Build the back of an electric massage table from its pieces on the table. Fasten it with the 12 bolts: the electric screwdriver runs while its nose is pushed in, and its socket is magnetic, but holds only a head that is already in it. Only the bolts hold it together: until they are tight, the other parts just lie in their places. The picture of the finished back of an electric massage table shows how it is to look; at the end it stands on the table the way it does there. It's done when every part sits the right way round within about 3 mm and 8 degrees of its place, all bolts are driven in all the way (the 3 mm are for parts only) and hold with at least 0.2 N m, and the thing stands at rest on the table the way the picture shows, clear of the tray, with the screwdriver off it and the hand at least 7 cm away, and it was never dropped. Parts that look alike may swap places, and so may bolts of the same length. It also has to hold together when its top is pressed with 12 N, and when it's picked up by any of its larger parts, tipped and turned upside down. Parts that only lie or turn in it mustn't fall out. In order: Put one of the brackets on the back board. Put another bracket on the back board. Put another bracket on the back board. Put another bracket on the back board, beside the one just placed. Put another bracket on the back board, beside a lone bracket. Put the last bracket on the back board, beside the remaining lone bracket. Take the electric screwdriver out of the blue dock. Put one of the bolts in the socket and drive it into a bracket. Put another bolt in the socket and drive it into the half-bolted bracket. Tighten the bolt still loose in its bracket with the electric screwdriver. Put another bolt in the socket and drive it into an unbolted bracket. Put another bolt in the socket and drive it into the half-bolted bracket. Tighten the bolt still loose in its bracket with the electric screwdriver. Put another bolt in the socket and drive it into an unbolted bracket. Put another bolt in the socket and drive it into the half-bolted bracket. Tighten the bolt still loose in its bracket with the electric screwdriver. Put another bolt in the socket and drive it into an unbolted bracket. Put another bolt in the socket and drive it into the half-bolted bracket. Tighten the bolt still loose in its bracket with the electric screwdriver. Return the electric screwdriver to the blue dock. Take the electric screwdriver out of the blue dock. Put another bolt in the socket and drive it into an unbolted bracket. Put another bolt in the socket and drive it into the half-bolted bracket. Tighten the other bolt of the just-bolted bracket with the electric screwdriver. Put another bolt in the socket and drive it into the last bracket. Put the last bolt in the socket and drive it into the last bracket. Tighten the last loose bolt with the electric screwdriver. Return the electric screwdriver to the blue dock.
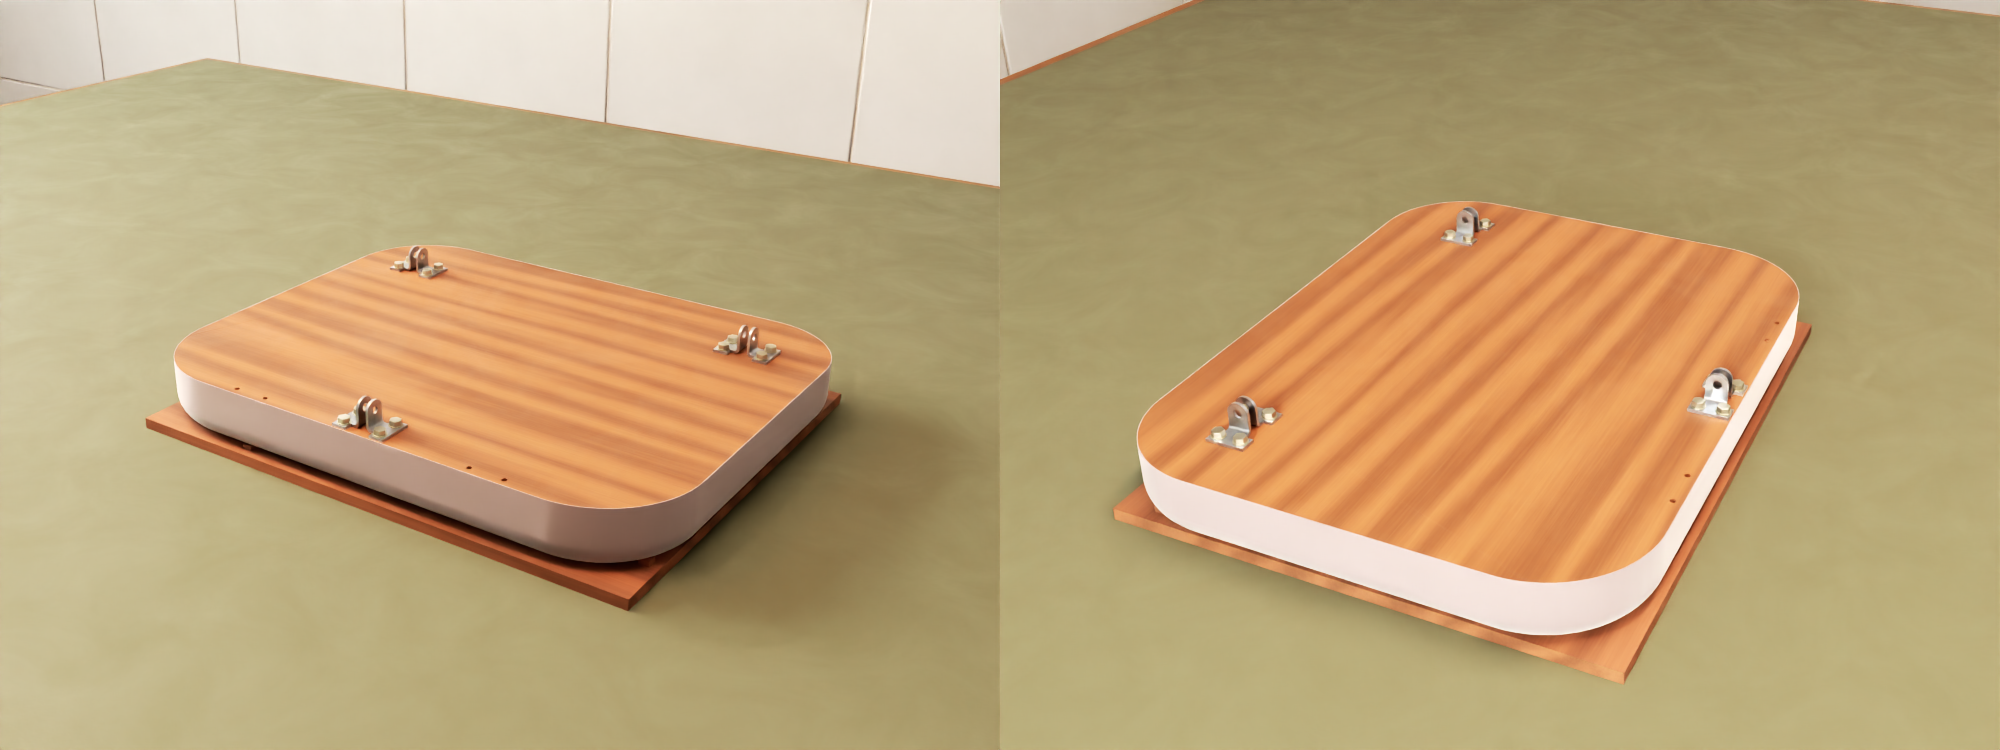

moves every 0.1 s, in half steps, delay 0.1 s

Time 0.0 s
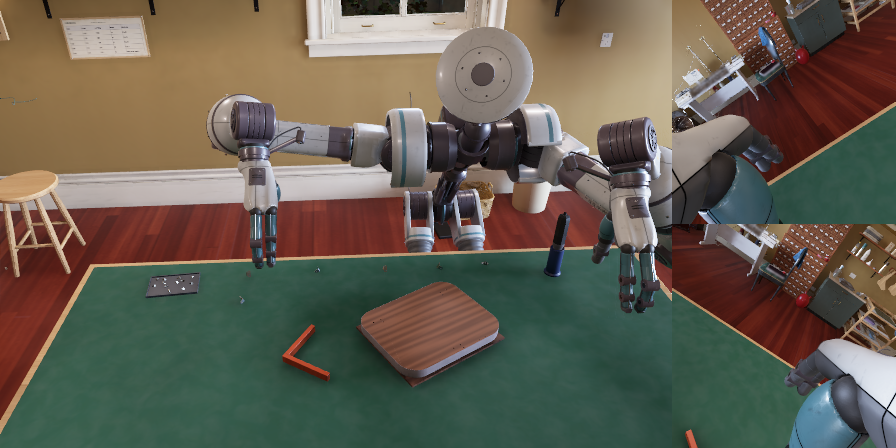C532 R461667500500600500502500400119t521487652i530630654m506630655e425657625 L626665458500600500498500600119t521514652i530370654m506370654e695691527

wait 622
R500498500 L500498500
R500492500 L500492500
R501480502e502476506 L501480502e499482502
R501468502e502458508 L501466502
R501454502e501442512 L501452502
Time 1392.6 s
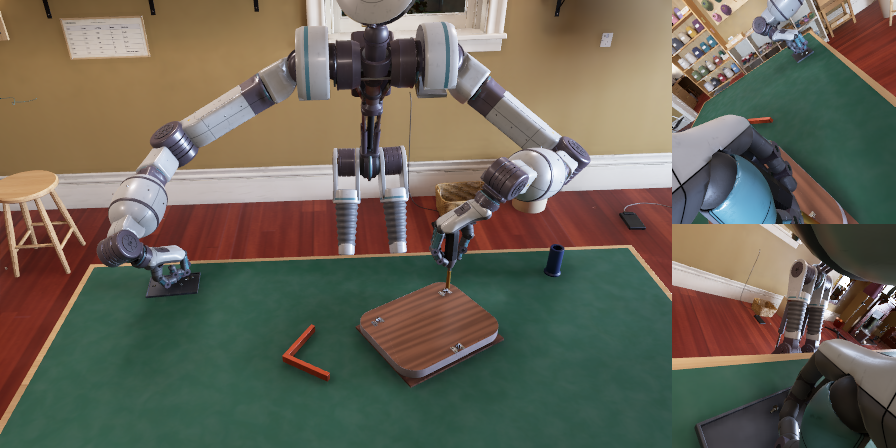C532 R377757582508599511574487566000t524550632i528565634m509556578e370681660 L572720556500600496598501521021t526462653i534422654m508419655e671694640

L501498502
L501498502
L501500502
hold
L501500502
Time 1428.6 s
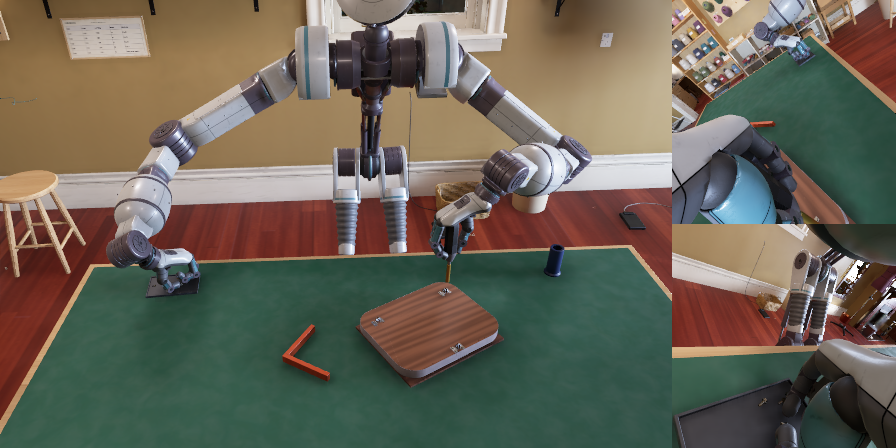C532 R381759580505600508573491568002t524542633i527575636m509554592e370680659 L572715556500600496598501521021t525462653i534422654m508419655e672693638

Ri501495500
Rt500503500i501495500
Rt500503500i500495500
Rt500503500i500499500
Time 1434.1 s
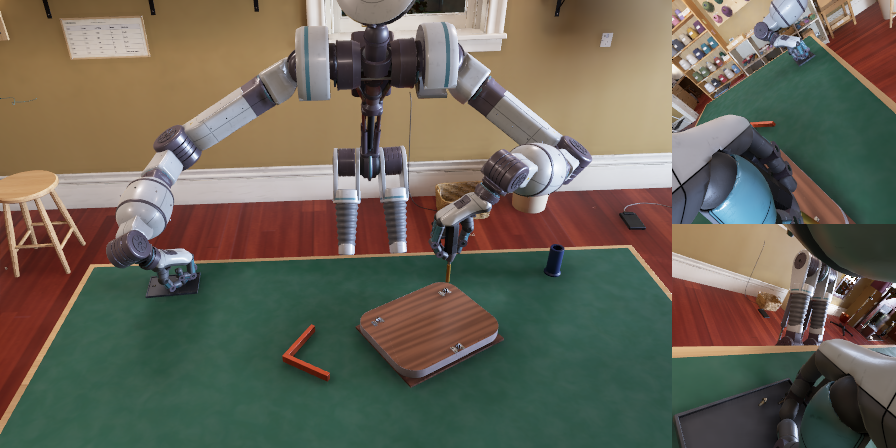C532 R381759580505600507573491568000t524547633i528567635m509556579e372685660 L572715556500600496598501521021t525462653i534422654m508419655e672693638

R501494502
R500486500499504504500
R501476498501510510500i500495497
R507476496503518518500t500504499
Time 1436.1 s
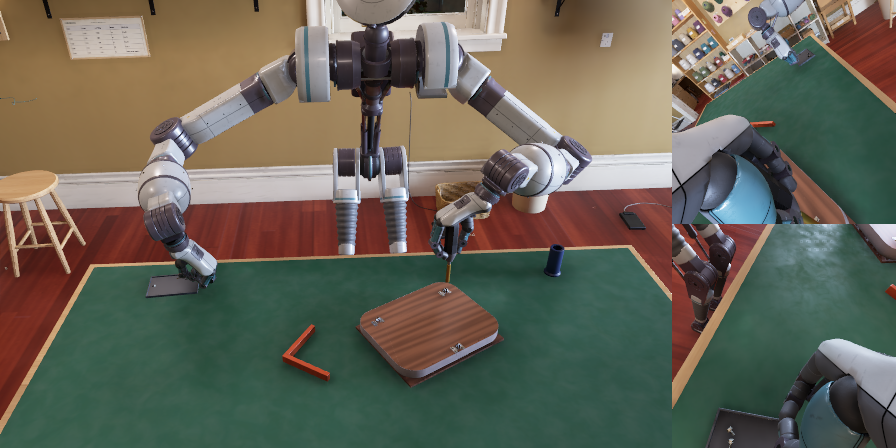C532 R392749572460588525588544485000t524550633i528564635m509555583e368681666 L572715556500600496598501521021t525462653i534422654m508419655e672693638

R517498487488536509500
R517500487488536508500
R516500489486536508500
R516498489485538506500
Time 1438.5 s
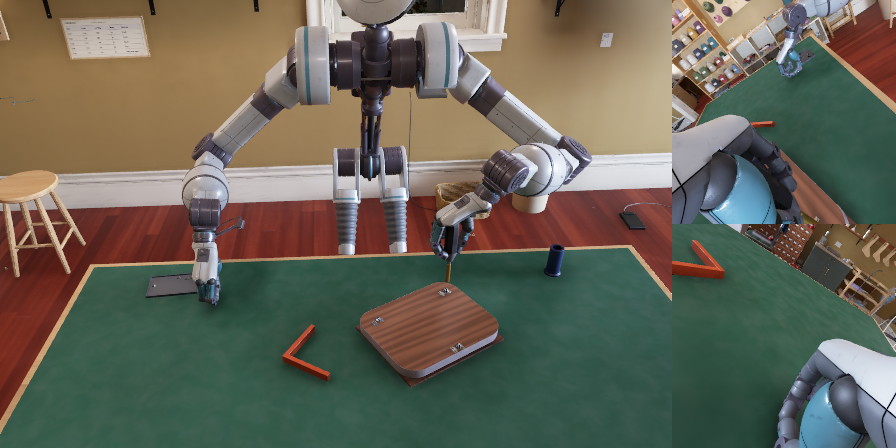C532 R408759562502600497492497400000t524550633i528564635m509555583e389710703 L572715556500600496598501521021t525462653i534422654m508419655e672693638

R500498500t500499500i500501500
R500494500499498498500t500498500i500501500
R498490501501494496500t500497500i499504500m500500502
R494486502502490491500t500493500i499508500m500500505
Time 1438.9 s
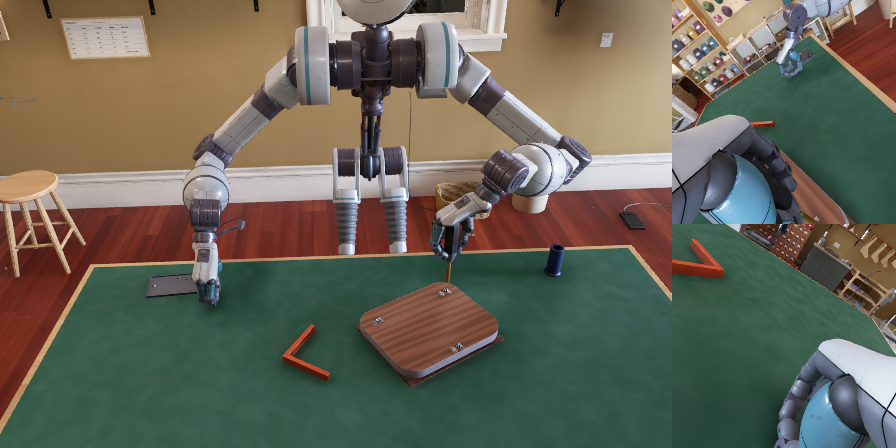C532 R408759562503600497493497400000t524548633i528565635m509555583e388709703 L572715556500600496598501521021t525462653i534422654m508419655e672693638

R492486500503486489500t500493500i499509500m500500507
R490486501505480486500t500496500m500500506
R486486502506478484500m500500504
R484486502506478484500
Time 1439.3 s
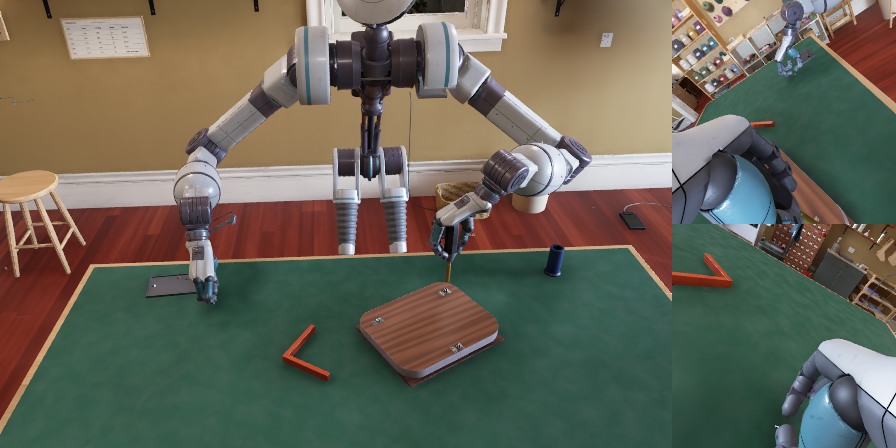C532 R407756562509600499502499400003t524541633i527574635m509554590e383704701 L572715556500600496598501521021t525462653i534422654m508419655e672693638

R485490504506478484500
R488492503505482486500
R490494501503486489500m500500501
R494496502502492493500
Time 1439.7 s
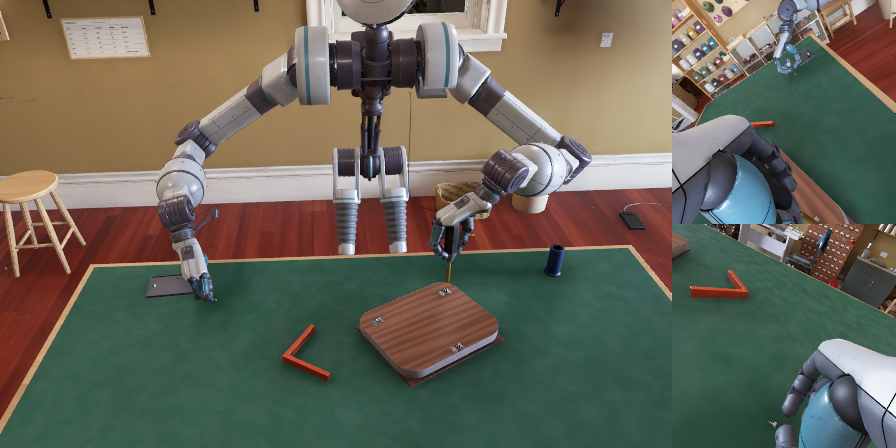C532 R404754563519598505517502401003t524541633i527575635m509554592e377696698 L572715556500600496598501521021t525462653i534422654m508419655e672693638

R496498501503496495500
hold
hold
hold
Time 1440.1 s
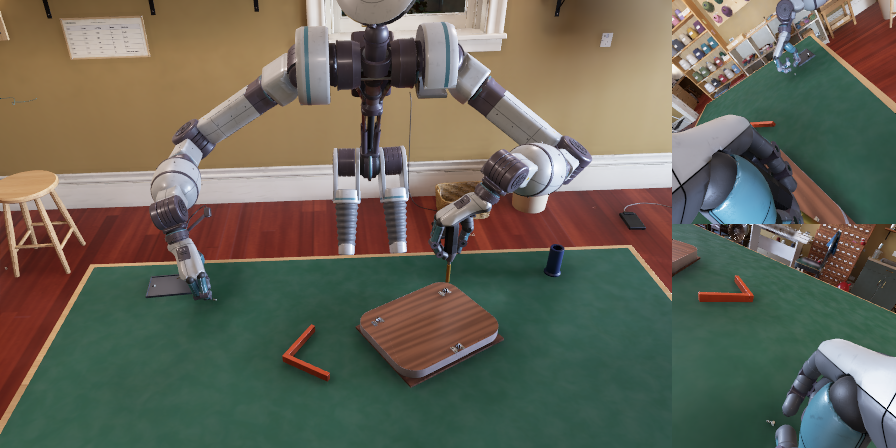C532 R404753563522597507521503402003t524541633i527575635m509554593e376695697 L572715556500600496598501521021t525462653i534422654m508419655e672693638

hold
Re483474498
hold
hold
R501502502500500500500
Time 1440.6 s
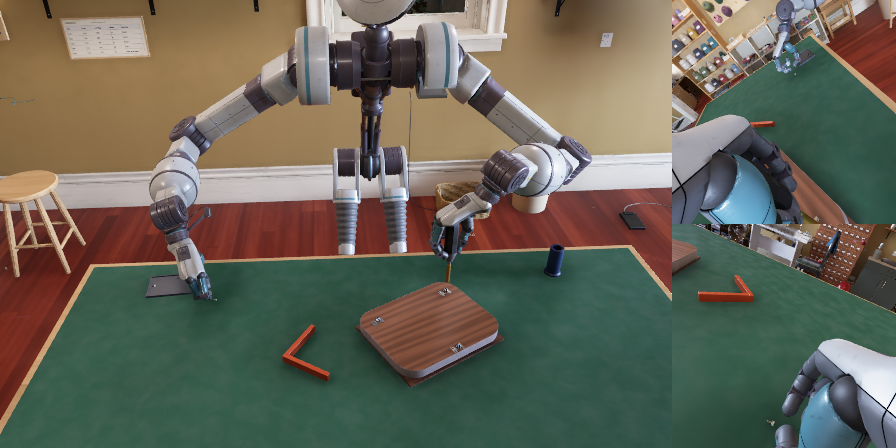C532 R404753563522597507521503402003t524541633i527575635m509554593e374691697 L572715556500600496598501521021t525462653i534422654m508419655e672693638

R498500501
hold
Lt499475491
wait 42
Lt500475491
hold
hold
hold
hold
hold
hold
hold
hold
hold
hold
R502500499500502500500
R506502498500504500500
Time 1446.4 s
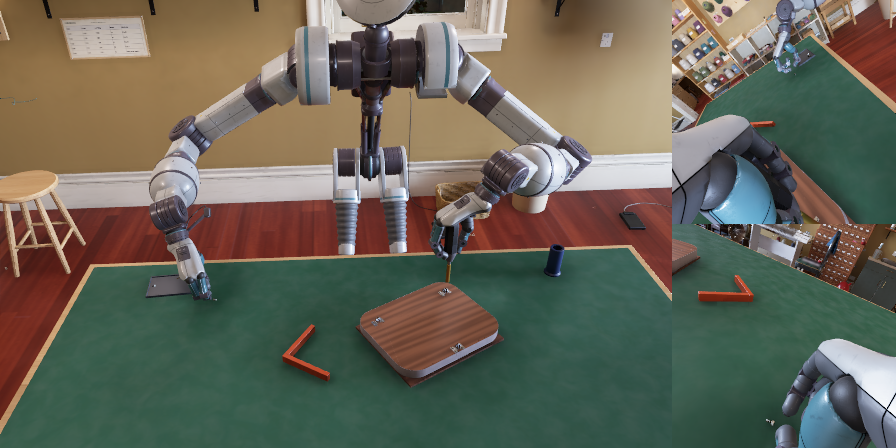C532 R403753563522597507521503402003t524541633i527575635m509554593e374691697 L572715556500600496598501521021t525462653i534422654m508419655e672693638

R512508499500510500500
R514512498500514500500
R516516498500518500500
R515520496498518501500
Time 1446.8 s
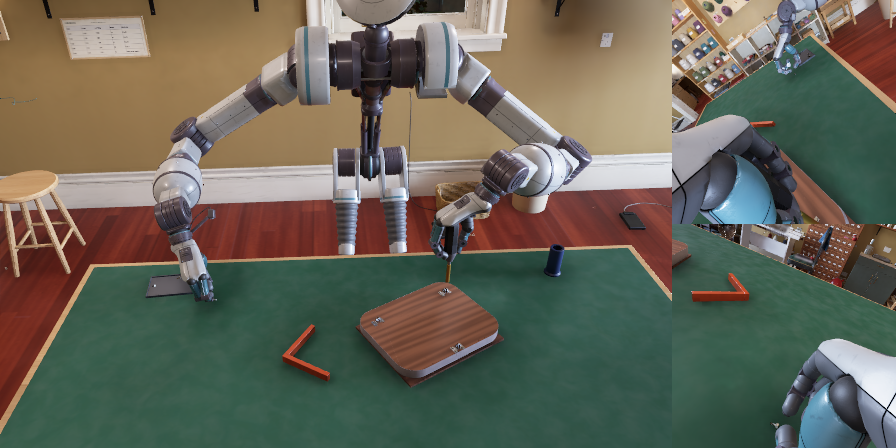C532 R406755563523597506513503401003t524541633i527575635m509554593e376694698 L572715556500600496598501521021t525462653i534422654m508419655e672693638

R514522498498516501500
R508518498500512500500
R504512499
R500510500t500501500
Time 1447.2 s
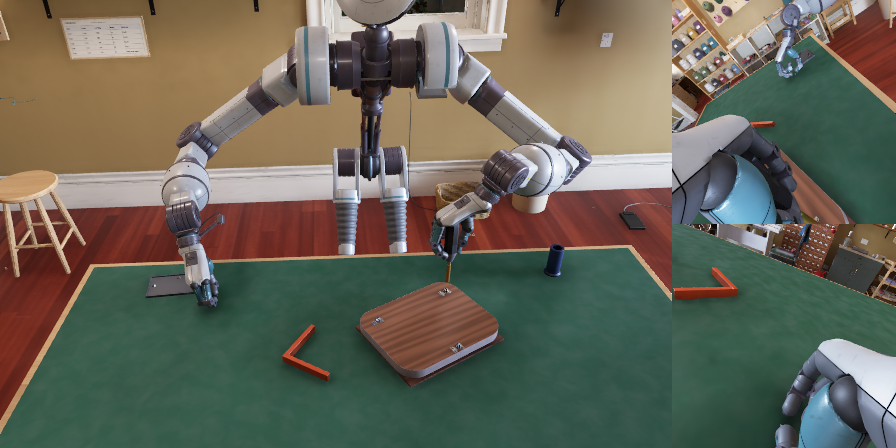C532 R408759562523597504503503400003t524541633i527575635m509554593e379699699 L572715556500600496598501521021t525462653i534422654m508419655e672693638

Rt500504500i500496501
Rt500505500
Ri500495500
Rt500503500i500495500
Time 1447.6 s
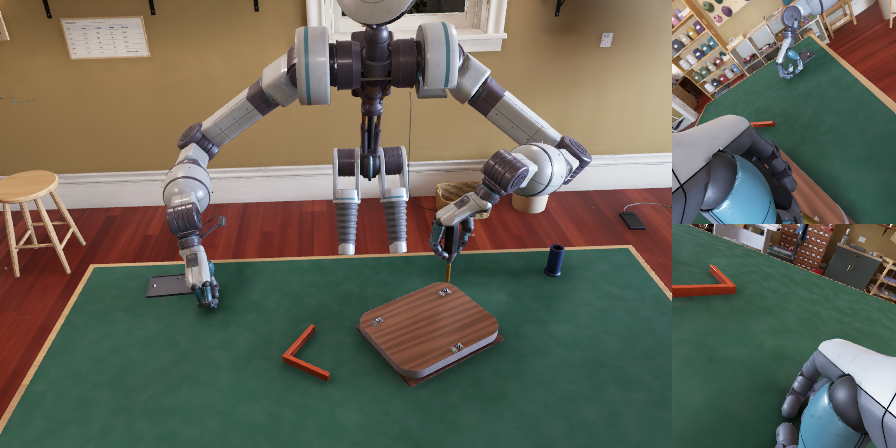C532 R408760562523597503503503400000t524545633i527572636m509554593e379699699 L572715556500600496598501521021t525462653i534422654m508419655e672693638

Rt500503500i500495500
Rt500503500i500495500
Rt500499500i500499500
Rt500500499i500499499m500500499
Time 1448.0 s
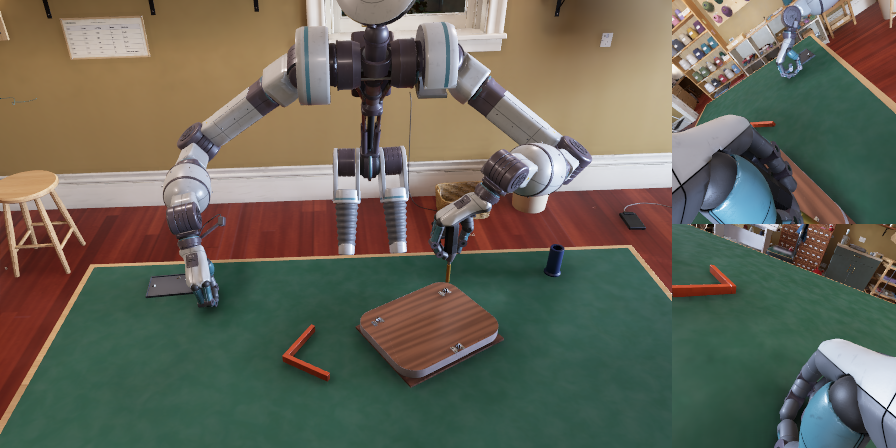C532 R408760562523597503503503400000t524548633i527567636m509554593e379699699 L572715556500600496598501521021t525462653i534422654m508419655e672693638

Rt501502499i501498498m500500496
hold
Ri500497499m500500496
Rm500500496
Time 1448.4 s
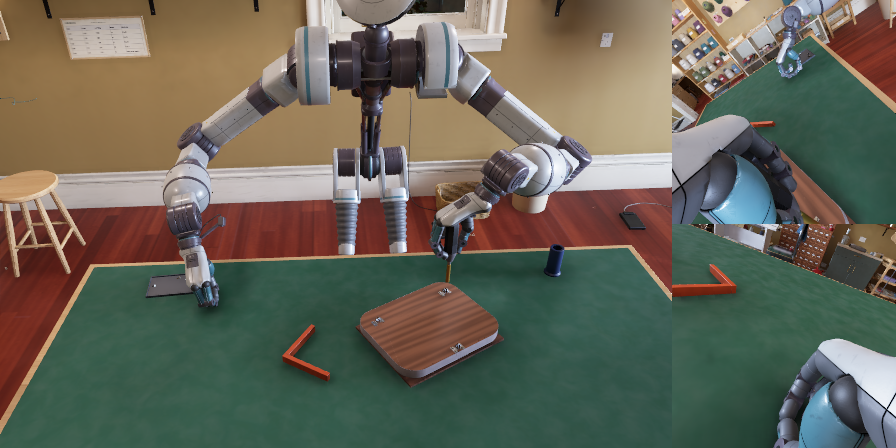C532 R408760562523597503503503400000t525549632i528565634m509554590e379699699 L572715556500600496598501521021t525462653i534422654m508419655e672693638

R500496500m500500496
R500494500t500502499m500500496
R500490500
R500486500
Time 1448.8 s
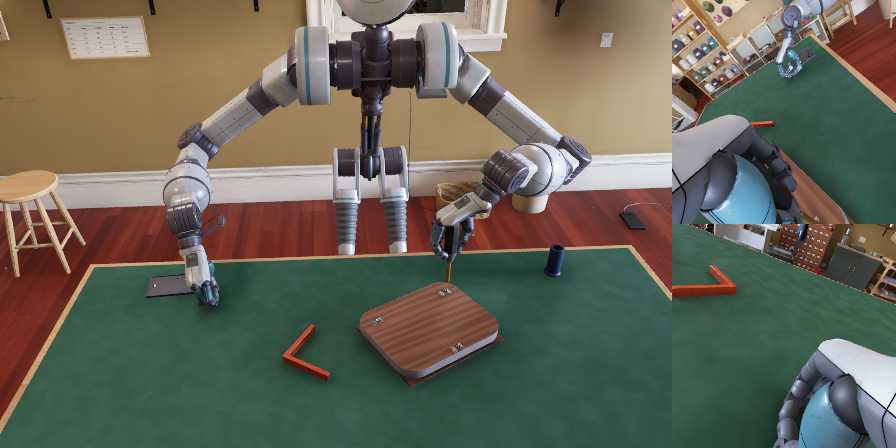C532 R408759562523597503503503400000t525549633i528565635m509554585e379699699 L572715556500600496598501521021t525462653i534422654m508419655e672693638

R500486500
R500488500
hold
hold
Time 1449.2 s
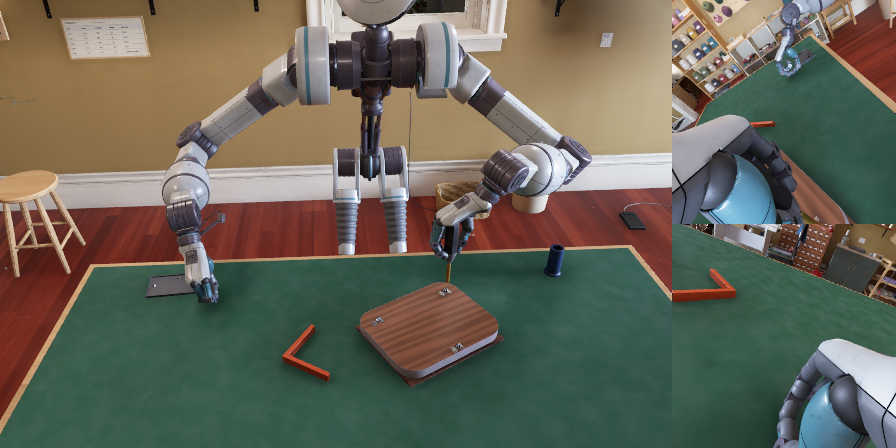C532 R408756562523597503503503400000t524549633i528565635m509554584e378697699 L572715556500600496598501521021t525462653i534422654m508419655e672693638

hold
hold
Re476464496
hold
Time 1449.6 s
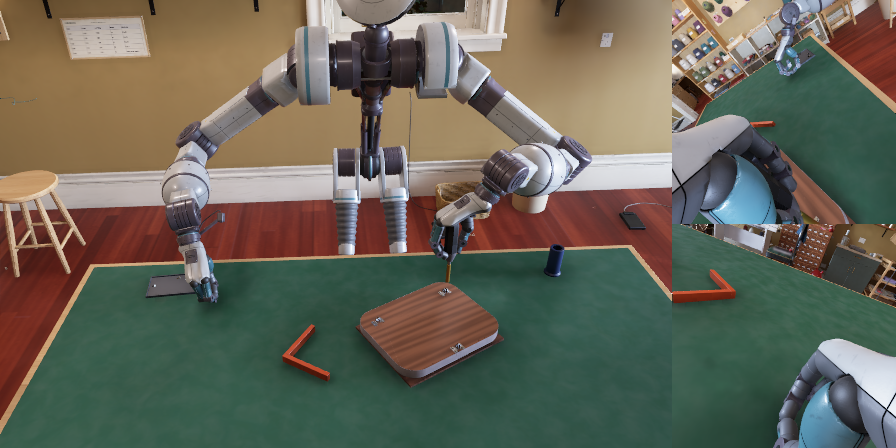C532 R408757562523597503503503400000t524549633i528565635m509554584e376695699 L572715556500600496598501521021t525462653i534422654m508419655e672693638

hold
R500502500500502500500
R500498500
hold
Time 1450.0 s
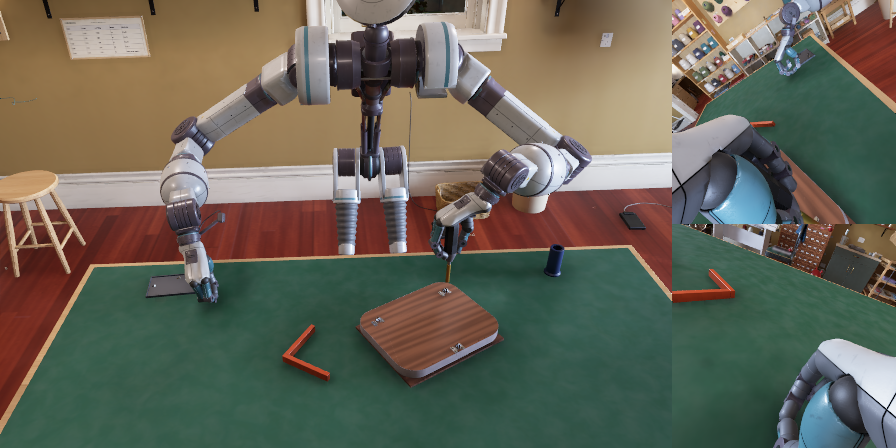C532 R408757562523597503502503400000t524549633i528565635m509554584e375693698 L572715556500600496598501521021t525462653i534422654m508419655e672693638

hold
hold
hold
Lt499475491
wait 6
Rt499502499
Ri500498499
hold
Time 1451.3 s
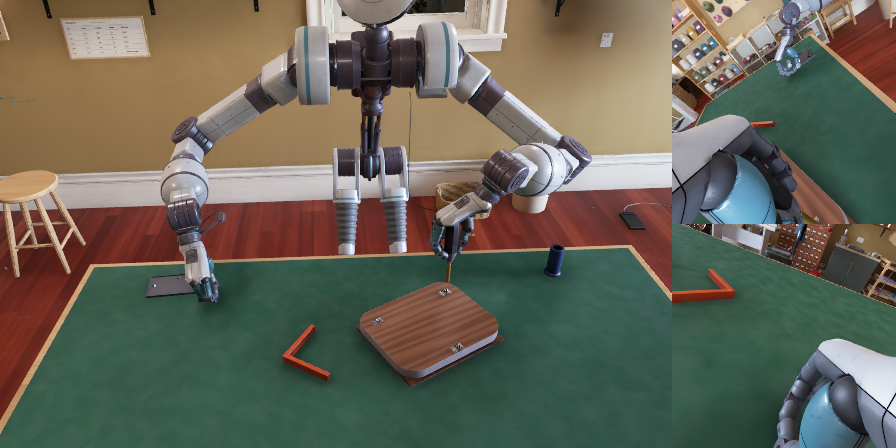C532 R408756562523597503502503400000t524549633i528565635m509554584e375693699 L572715556500600496598501521021t525462653i534422654m508419655e672693638

Rt500502499
hold
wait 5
Rt501502499
hold
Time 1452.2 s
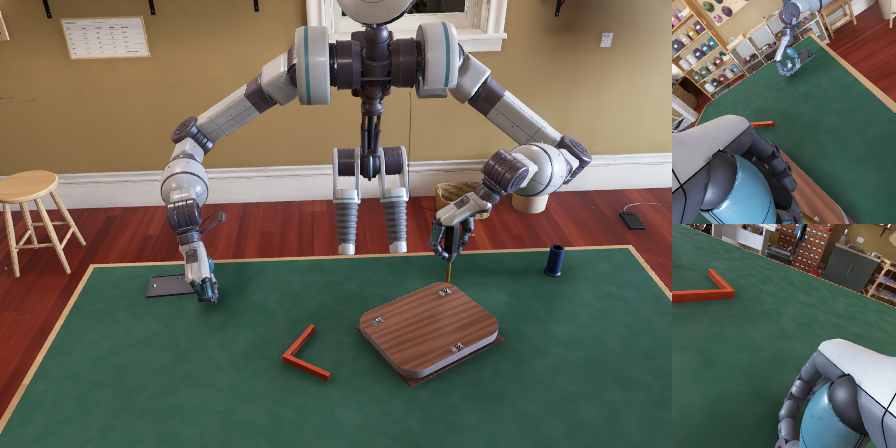C532 R408756562523597503502503400000t523549632i528565635m509554584e375693699 L572715556500600496598501521021t525462653i534422654m508419655e672693638

R500498500
R504494499499496504500
R512488497496494509500 L500494500
R524478496495490518500 L498484501
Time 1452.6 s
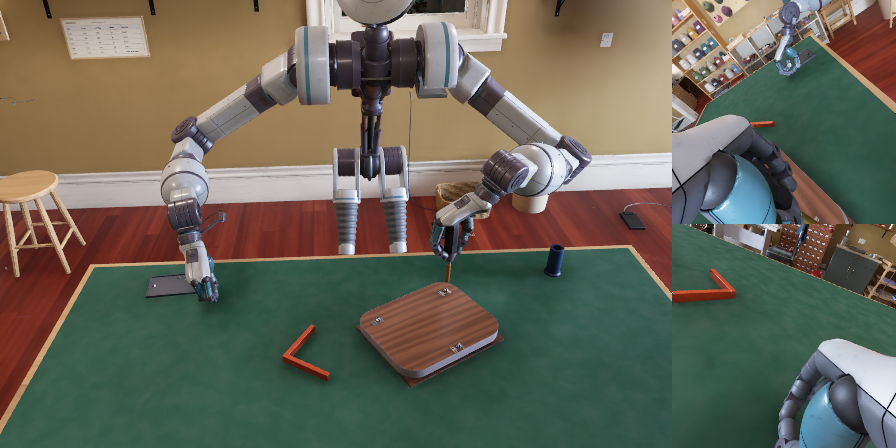C532 R409755562520598503504502400000t524549632i528565635m509554584e375693698 L572715556500600496598501521021t525462653i534422654m508419655e672693638

R534470497494486524500 L496470501500498500500
R546464500493482529500 L494450500500496500500
R553464504490482532500 L487432497500496500500
R560464506488482532500 L476414494500494500500
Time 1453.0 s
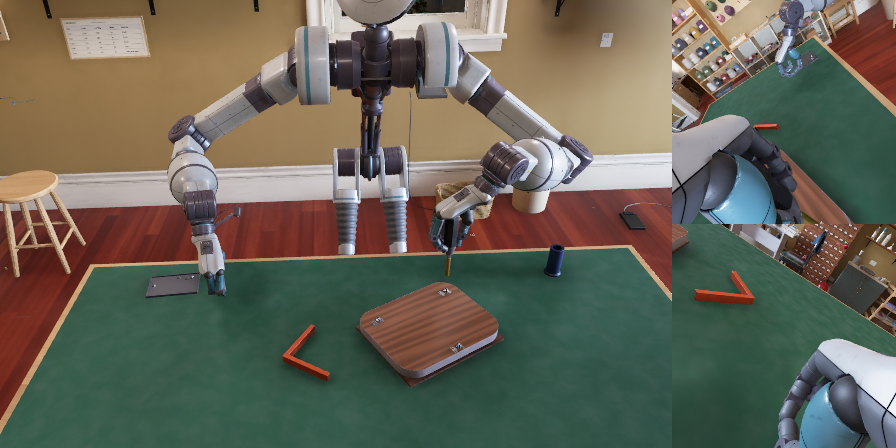C532 R417749561500600499515499401000t524549632i528565635m509554584e373691696 L570706556500600496597501523021t525462653i534422654m508419655e671691634

R562464508486482533500 L465406493500494500500
R565464509486480533500 L456406489500494500500
R567468511484480533500 L445412488500494500500t500475491
R565468509484482531500 L436418484500494500500
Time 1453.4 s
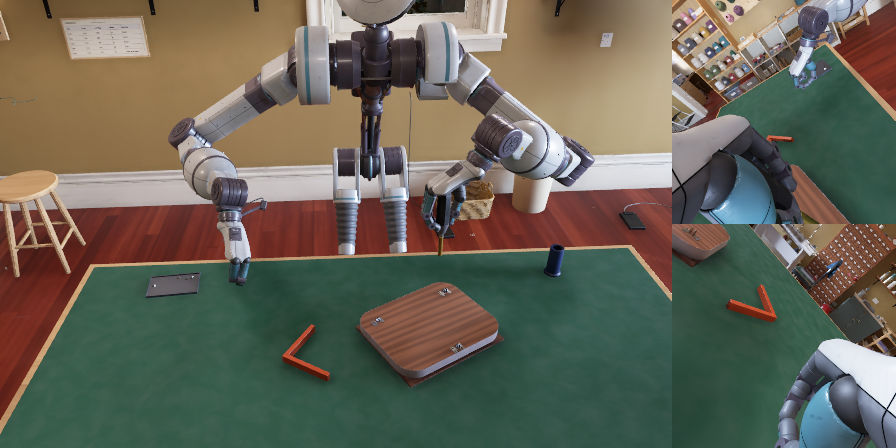C532 R427742563480597489528495404000t524549632i528565635m509554584e374692694 L563690554500600496597501526021t525462653i534422654m508419655e667688625

R564470505481482530500 L427426485500494500500
R560470500481482530500 L419434483500494500500
R559470494479482531500 L414440482500494500500
R555470487479482529500 L409448479499494502500
